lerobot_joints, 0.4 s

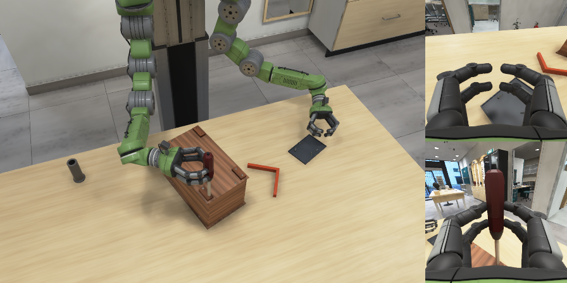R joints 17 19 42 49 110 -82 45, 734 -153 1106, 61 79 7, 79 -61 -3, 23, tips 18 -20 145, 18 19 145, -18 19 145, -18 -20 145. L joints 50 -16 58 47 99 -84 29, 567 420 860, 91 -33 -26, -35 -94 0, 12, tips 18 14 131, 18 -14 131, -18 -14 131, -18 14 131. Torso joints 639. Base. Camera 1341 -361 1988, -61 23 -76, 34 94 0
{"right_j1.pos": 17.0, "right_j2.pos": 19.3, "right_j3.pos": 42.1, "right_j4.pos": 49.0, "right_j5.pos": 109.6, "right_j6.pos": -82.0, "right_j7.pos": 45.0, "right_grip.pos": 18, "right_thumb_x.pos": 18.3, "right_thumb_y.pos": -20.1, "right_thumb_z.pos": 145.2, "right_index_x.pos": 18.4, "right_index_y.pos": 18.5, "right_index_z.pos": 145.3, "right_middle_x.pos": -18.4, "right_middle_y.pos": 18.8, "right_middle_z.pos": 145.4, "right_ring_x.pos": -18.4, "right_ring_y.pos": -19.8, "right_ring_z.pos": 145.3, "left_j1.pos": 49.9, "left_j2.pos": -15.8, "left_j3.pos": 58.2, "left_j4.pos": 47.2, "left_j5.pos": 98.6, "left_j6.pos": -83.7, "left_j7.pos": 29.0, "left_grip.pos": 9, "left_thumb_x.pos": 18.4, "left_thumb_y.pos": 13.9, "left_thumb_z.pos": 130.7, "left_index_x.pos": 18.4, "left_index_y.pos": -14.0, "left_index_z.pos": 130.5, "left_middle_x.pos": -18.4, "left_middle_y.pos": -13.8, "left_middle_z.pos": 130.6, "left_ring_x.pos": -18.4, "left_ring_y.pos": 13.6, "left_ring_z.pos": 130.7, "t1.pos": 639.5, "forward.pos": 0.0, "left.pos": 0.0, "turn_left.pos": 0.0}

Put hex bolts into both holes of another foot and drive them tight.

{"right_j1.pos": 17.2, "right_j2.pos": 19.2, "right_j3.pos": 42.2, "right_j4.pos": 49.2, "right_j5.pos": 109.7, "right_j6.pos": -82.3, "right_j7.pos": 45.2, "right_grip.pos": 6, "right_thumb_x.pos": 18.3, "right_thumb_y.pos": 2.8, "right_thumb_z.pos": 134.2, "right_index_x.pos": 16.4, "right_index_y.pos": -15.5, "right_index_z.pos": 127.3, "right_middle_x.pos": -20.4, "right_middle_y.pos": -15.1, "right_middle_z.pos": 127.4, "right_ring_x.pos": -18.4, "right_ring_y.pos": 14.3, "right_ring_z.pos": 127.2, "left_j1.pos": 49.9, "left_j2.pos": -15.8, "left_j3.pos": 58.2, "left_j4.pos": 47.2, "left_j5.pos": 98.6, "left_j6.pos": -83.8, "left_j7.pos": 29.0, "left_grip.pos": 9, "left_thumb_x.pos": 18.4, "left_thumb_y.pos": 13.8, "left_thumb_z.pos": 130.8, "left_index_x.pos": 18.4, "left_index_y.pos": -13.8, "left_index_z.pos": 130.3, "left_middle_x.pos": -18.4, "left_middle_y.pos": -13.9, "left_middle_z.pos": 130.5, "left_ring_x.pos": -18.4, "left_ring_y.pos": 13.7, "left_ring_z.pos": 130.6, "t1.pos": 639.5, "forward.pos": 0.0, "left.pos": 0.0, "turn_left.pos": 0.0}
